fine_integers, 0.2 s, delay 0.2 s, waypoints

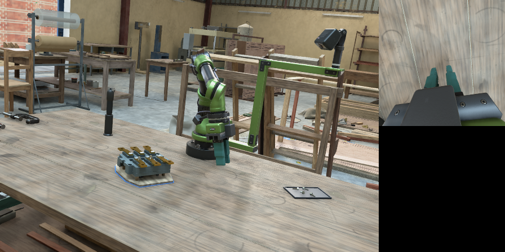R 445 317 157, -1 25 -97, 100 4 0, 22. Camera 1481 820 532, -83 -51 -23, -54 83 10
44507,31695,15750,-20489,-21257,-2586,2171

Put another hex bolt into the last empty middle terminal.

42845,33701,15754,-18792,-22844,-2202,1870
